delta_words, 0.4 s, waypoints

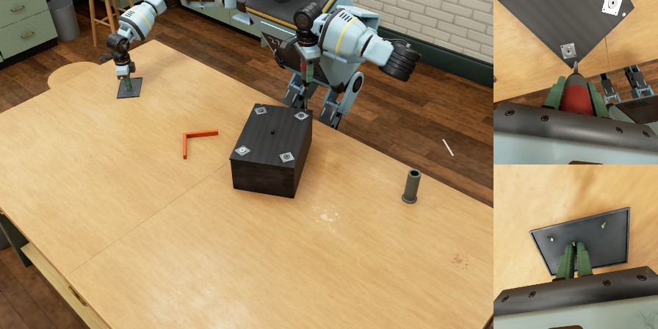R -580 1195 1866, 0 100 0, -6 0 100, 7. L 146 928 1467, 0 100 -1, -26 1 96, 36. Base. Camera 1210, -4 67 74, 100 6 0

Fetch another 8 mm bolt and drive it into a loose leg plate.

R down 2 close 7 L up 1 tipaway 0 close 35
